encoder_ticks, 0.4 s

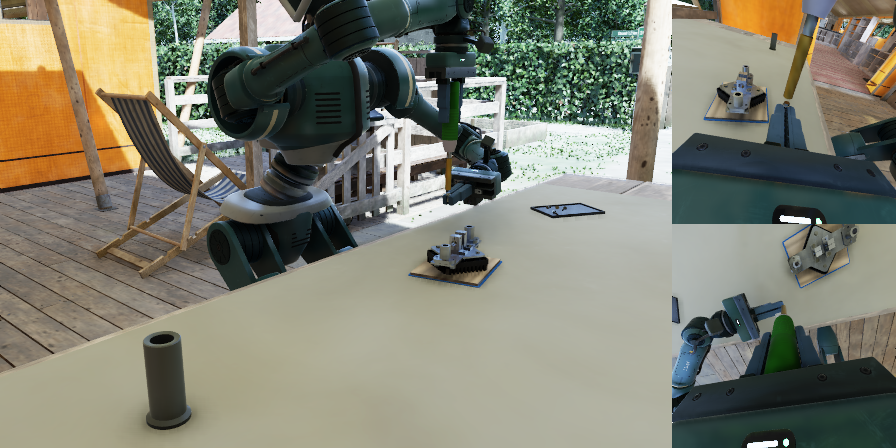R joints 111 6 -81 95 -69 99 92, 350 52 264, 1 0 -100, 0 -100 0, 32. L joints 23 57 -46 119 -51 41 -78, 352 64 94, 3 -98 -19, -100 -4 1, 3. Torso joints 293. Base. Camera 1005 -1003 379, -65 71 -26, 74 67 -1
3308,2119,1123,3132,1261,3170,3095,32,2307,2696,1529,3398,1466,2513,1163,3,293,0,0,2048

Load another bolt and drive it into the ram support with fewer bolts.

3302,2114,1118,3132,1254,3163,3097,0,2306,2696,1529,3398,1466,2512,1163,0,293,0,0,2048
